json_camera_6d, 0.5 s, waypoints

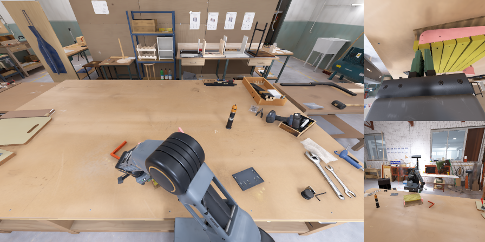R -163 283 669, 31 61 73, -49 -55 67, 6. Base. Camera 1507, 0 -76 -65
{"arm": {"position": [-0.163, 0.283, 0.669], "rotation": [-0.814, 0.566, -0.133, -0.494, -0.553, 0.671], "gripper": 0.006}, "base": [0.000, 0.000, 0.000]}

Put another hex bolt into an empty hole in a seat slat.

{"arm": {"position": [-0.165, 0.292, 0.674], "rotation": [-0.814, 0.565, -0.135, -0.495, -0.553, 0.670], "gripper": 0.000}, "base": [0.000, 0.000, 0.000]}
